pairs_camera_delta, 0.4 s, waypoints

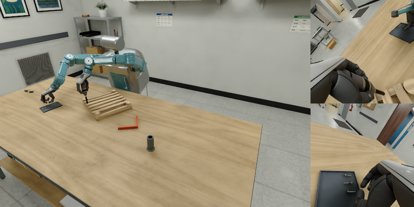R -878 2 1546, -1 97 26, -99 1 -10, 1, tips 18 35 106, 18 59 108, 6 43 74. L -528 -95 1411, 10 84 54, 63 -47 62, 25, tips 19 -28 123, 24 -67 125, 6 -68 124. Base. Camera 761, -2 -87 -49

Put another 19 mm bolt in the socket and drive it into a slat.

R: position x=+2 y=+21 z=-1 rotation rx=-0.1 ry=+3.7 rz=+2.4 thumb thumb_x=+0 thumb_y=+0 thumb_z=+0 index index_x=+0 index_y=+0 index_z=+0 middle middle_x=+0 middle_y=+0 middle_z=+0 | L: position x=+0 y=-1 z=+0 grip=-16 thumb thumb_x=+1 thumb_y=-33 thumb_z=-14 index index_x=-3 index_y=+16 index_z=-4 middle middle_x=+0 middle_y=+15 middle_z=-7
